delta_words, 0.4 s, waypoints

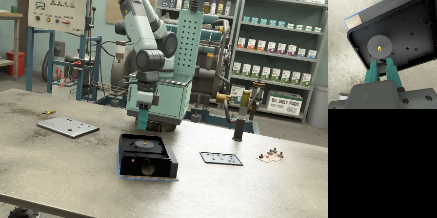R -24 371 1144, 0 100 1, -5 1 -100, 19. Camera 501, 4 26 97, 99 -14 0

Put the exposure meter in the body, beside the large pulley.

R left 47 down 32 away 18 ccw 11 close 4
